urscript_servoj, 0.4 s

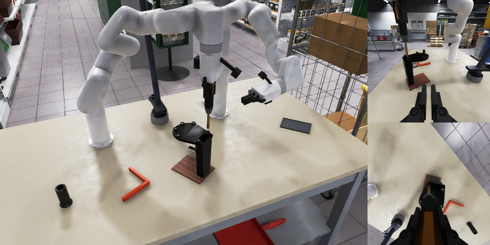R joints -103 -34 122 56 29 103 -14, 464 75 391, -1 0 -100, 71 -71 0, 30. L joints 84 -1 -125 139 50 106 31, 354 319 242, -1 -98 -18, -100 0 0, 8. Camera 1282 -328 856, -78 29 -55, 36 93 -3
servoj([-1.8016, -0.5912, 2.1281, 0.9692, 0.5083, 1.8049, -0.2441]) # right
rq_move(169) # right
servoj([1.4702, -0.0178, -2.1795, 2.4223, 0.8798, 1.8453, 0.5490]) # left
rq_move(232) # left

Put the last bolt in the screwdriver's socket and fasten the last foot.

servoj([-1.7545, -0.5692, 2.1103, 1.0381, 0.4916, 1.7665, -0.2476]) # right
rq_move(197) # right
rq_move(229) # left
